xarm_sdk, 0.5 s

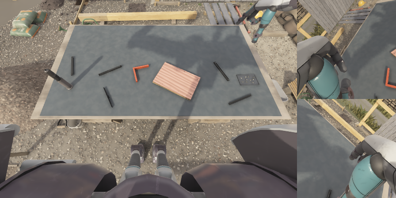R 676 -516 345, 0 0 -100, 97 26 0, 85, tips 22 -14 152, 21 129 153, 8 54 93. L 658 236 510, 0 0 -100, -82 58 0, 7, tips 24 -38 133, 26 -78 135, 9 -54 91. Base. Head 0 68. Camera 129 0 725, 38 0 -93, 0 -100 0
right.set_servo_cartesian([676.1, -515.8, 344.7, -179.8, 0.2, 105.1])
right.set_gripper_position(609)
right.move_thumb(21.5, -13.9, 151.8)
right.move_index(21.5, 129.3, 152.6)
right.move_middle(8.4, 54.4, 93.3)
left.set_servo_cartesian([658.4, 236.0, 509.5, 180.0, -0.2, -125.3])
left.set_gripper_position(52)
left.move_thumb(24.0, -38.3, 132.9)
left.move_index(26.5, -78.2, 135.1)
left.move_middle(8.5, -54.0, 91.5)
base.move(0.0, 0.0, 0.0)
head.move(0.1, 67.9)

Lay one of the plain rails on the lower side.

right.set_servo_cartesian([676.0, -515.8, 344.0, -179.7, 0.2, 105.1])
right.set_gripper_position(612)
right.move_thumb(21.3, -13.4, 152.0)
right.move_index(21.4, 129.5, 152.5)
right.move_middle(8.6, 54.4, 93.7)
left.set_servo_cartesian([666.7, 242.7, 432.7, 180.6, -0.6, -146.3])
left.set_gripper_position(55)
left.move_thumb(23.8, -38.3, 132.9)
left.move_index(26.4, -78.6, 135.3)
left.move_middle(8.7, -54.1, 92.3)
